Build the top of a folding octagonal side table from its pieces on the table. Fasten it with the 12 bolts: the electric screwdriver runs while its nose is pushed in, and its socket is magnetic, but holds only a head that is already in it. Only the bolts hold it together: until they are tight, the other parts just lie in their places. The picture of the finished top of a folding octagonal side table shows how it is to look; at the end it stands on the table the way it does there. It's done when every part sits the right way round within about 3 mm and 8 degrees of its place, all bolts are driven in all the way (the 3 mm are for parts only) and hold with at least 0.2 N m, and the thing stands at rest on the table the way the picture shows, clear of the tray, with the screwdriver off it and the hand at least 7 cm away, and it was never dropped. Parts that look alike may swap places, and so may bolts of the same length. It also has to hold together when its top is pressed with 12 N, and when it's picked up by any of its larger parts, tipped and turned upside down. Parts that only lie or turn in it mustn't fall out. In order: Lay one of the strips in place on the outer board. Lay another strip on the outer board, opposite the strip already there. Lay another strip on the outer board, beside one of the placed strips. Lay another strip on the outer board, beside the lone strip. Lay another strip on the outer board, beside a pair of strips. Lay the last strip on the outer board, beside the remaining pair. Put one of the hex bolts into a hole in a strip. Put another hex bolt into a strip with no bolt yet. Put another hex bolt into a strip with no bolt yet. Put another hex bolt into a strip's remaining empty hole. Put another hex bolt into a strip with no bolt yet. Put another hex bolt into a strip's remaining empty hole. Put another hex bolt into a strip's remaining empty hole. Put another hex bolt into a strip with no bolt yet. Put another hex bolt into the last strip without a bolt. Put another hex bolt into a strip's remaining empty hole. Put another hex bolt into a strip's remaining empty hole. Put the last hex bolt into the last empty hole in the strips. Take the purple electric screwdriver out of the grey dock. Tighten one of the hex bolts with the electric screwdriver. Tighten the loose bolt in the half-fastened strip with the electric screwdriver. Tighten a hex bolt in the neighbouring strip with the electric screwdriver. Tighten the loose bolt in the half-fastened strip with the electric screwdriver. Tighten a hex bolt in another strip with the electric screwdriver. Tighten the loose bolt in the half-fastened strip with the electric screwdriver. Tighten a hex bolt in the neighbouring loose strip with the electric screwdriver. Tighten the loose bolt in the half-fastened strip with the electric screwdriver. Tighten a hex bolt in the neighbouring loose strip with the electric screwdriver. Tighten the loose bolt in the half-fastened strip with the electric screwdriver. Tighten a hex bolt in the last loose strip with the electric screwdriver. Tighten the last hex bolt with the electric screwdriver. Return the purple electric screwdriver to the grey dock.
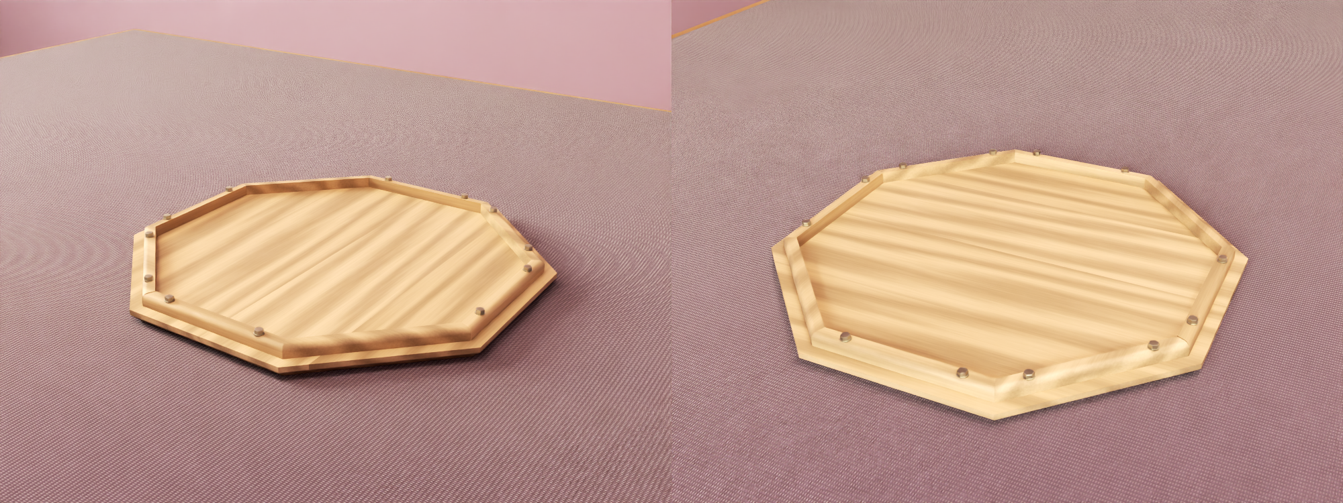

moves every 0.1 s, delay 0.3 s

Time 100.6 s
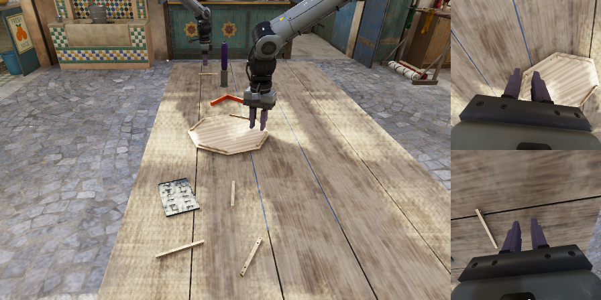C532 R470638727500600500492500600023e427519690 L528614474500600501411499545026e590503465

R490503473
R488504466
R487504464
R488504466
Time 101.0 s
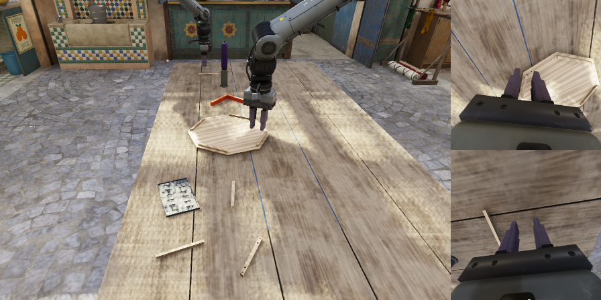C532 R469639721500600500492500600031e425518689 L528614474500600501411499545026e590503465

R489506470
R492507477500501500500
R496510487
R499512495
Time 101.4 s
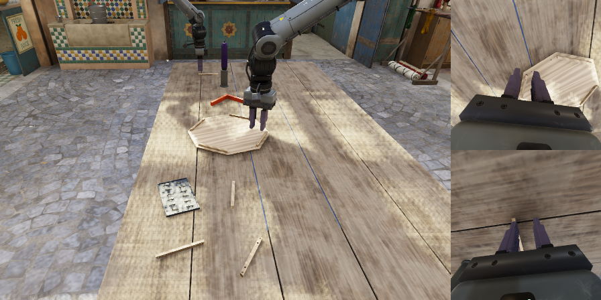C532 R463641706500600500492500600031e417515685 L528614473500600501411499545026e590503465

R501509498
R501506499
hold
hold
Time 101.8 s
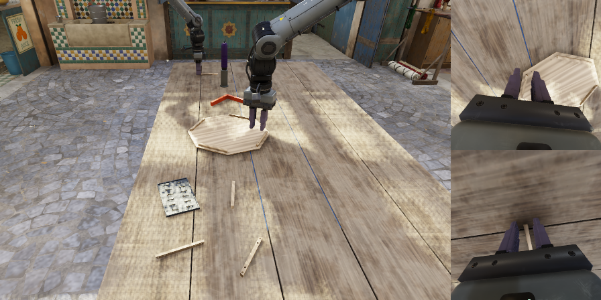C532 R462645701500600500492500600031e415516684 L528614474500600501411499545026e590503465

R500500501500500500468
hold
R500500500
hold
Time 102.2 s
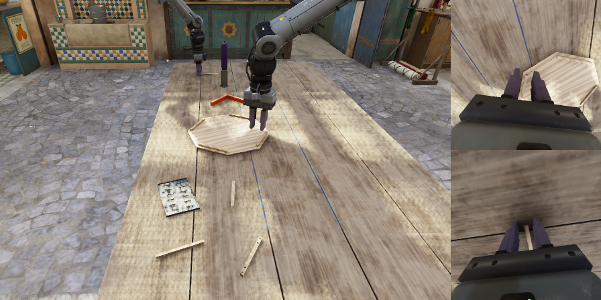C532 R462646700500600500492500600031e416517684 L528614474500600501411499545026e590503465

hold
hold
hold
hold
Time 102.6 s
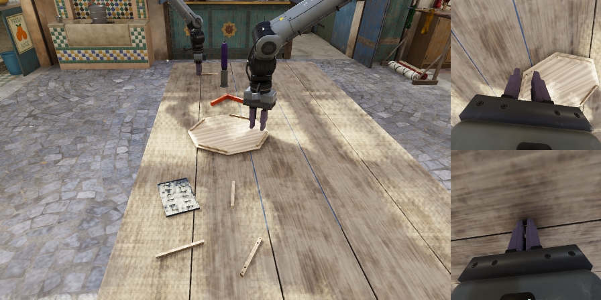C532 R462646700500600500492500600008e416517684 L528614473500600501411499545026e590503465

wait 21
R500499500 L499500500500499500510
R500495500 L495499501501497500500
R499489499 L490497504502494499500
R498483494498500500500 L482496507503489499500
R497480486496499500500 L475495509504486499500
R495480472492499499500 L471494512506484498500
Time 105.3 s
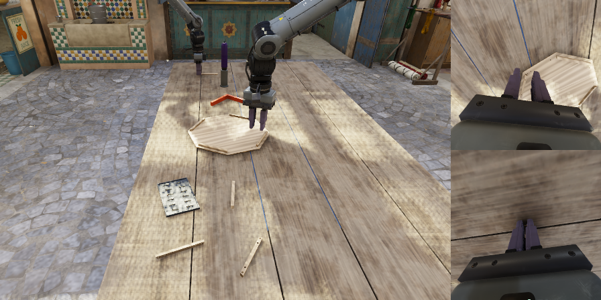C532 R462645700500600500492500600008e416517684 L527614474500600501410499543026e589503465

R493482459488499499500 L469493513506483498500
R492484451485498500500 L468493514505483499500
R494485448484497500500 L469493516506483500500
R494486447484497501500 L471494518506482500500e479503498
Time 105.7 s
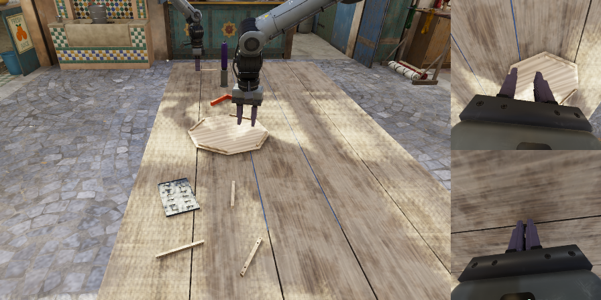C532 R461637693500600493491507599008e411511682 L517612478501600508403499524036e579505462

R493487446484497501500 L470493518506482500500
R492487447483497502500 L470493519506483501500
R491486447483498503500 L471494521506483501500
R491487447483498503500 L473494523505483502500
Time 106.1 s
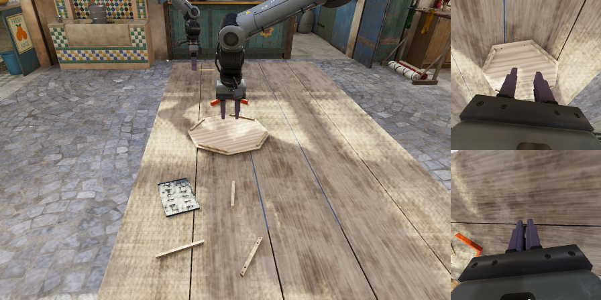C532 R457630670501596471488529595008e408507680 L503609484498599517400499497036e569507461

R490487444483497503500 L473493524505483502500
R491486445483497504500 L474493525505483502500
R491486447484497505500 L474493527505482503500
R492486448484498505500 L476494529505482503500
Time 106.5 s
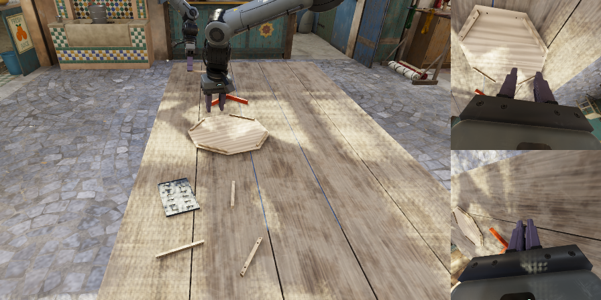C532 R454624646499585448482551584008e406507679 L490606493491597524405499470036e563510461

R492486448483498505500 L477493529505483504500e493509503
R490485447483498506500 L478493530505483504500
R490485448484498507500 L480494530504483504500
R491486450484498507500 L481494532504483505500
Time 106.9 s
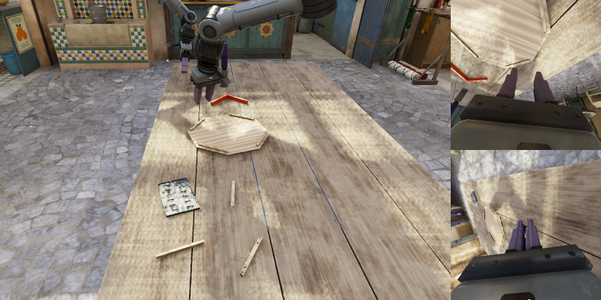C532 R449617621496570428475569568008e406509678 L479603505481594527416499445036e559515463

R492486450484499507500 L482494534504482505500
R493487448484499508500e507527491 L483494534503482505500
R492488447484499509500 L484494534503483505500
R490489447484499509500 L485494534503483505500
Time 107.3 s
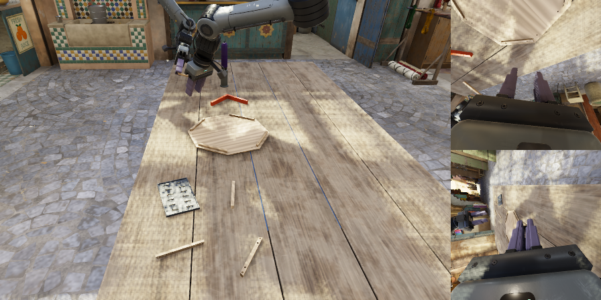C532 R445610598493548413465581548008e408517677 L470600518468591527434499425036e555520465

R491489449484500509500 L487494535503483505500e482519513
R492489452485501509500 L489493536502483506500
R493490457487501508500 L490495534501484506500
R496493470491500506500 L490501530501487504500
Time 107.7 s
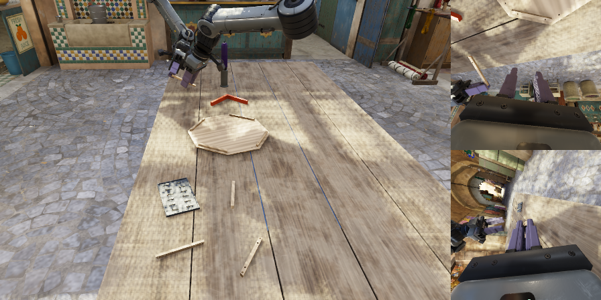C532 R441604574489524404454585526008e412530673 L463598533455587520457499410036e550529470

R497496483494500504500 L489507522500490503500
R498498492 L490509512500494502500
R500500496499500500500 L493509505
L495506501
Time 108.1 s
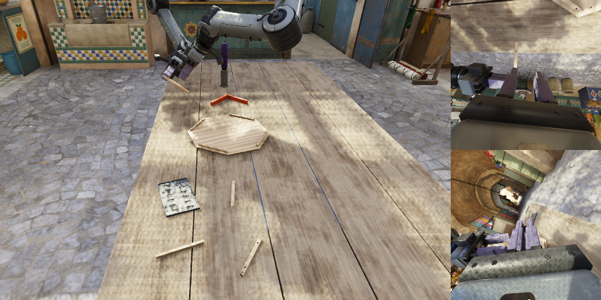C532 R439600555487503401444582510008e417542666 L459597548445583510480499402036e541538478

hold
hold
L500500500
hold
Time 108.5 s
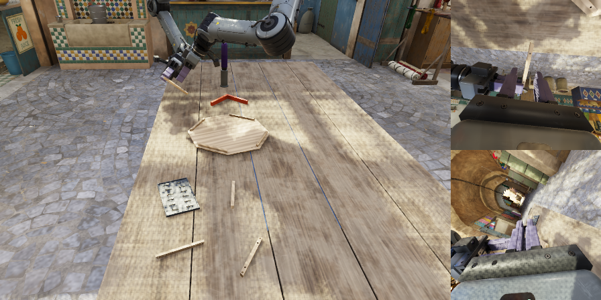C532 R438599553487500401443582508008e418544665 L455600552443582507485498401036e539542481

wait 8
L499502500e497497499
L496505500
L493509500500501500500
L491513501
